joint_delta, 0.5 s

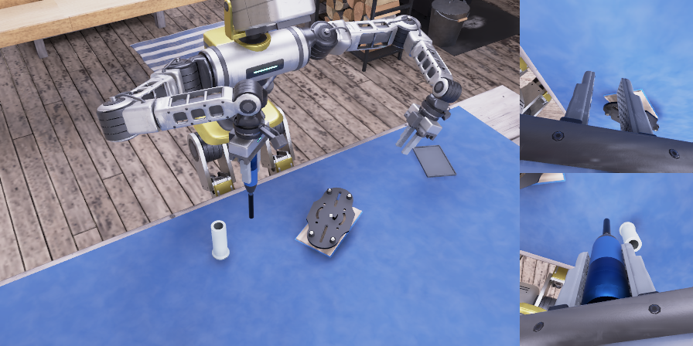R joints 109 50 -87 111 -72 101 28, 393 -197 1052, 2 1 -100, 57 -82 0, 34. L joints 54 83 -62 103 112 -81 92, 351 346 882, -10 -45 -88, 98 -22 0, 26. Torso joints 373. Base. Camera 1171 -601 1854, -65 36 -68, 48 88 0

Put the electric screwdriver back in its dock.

R476671508580474519407466 L500500500500499500500500 B500500500
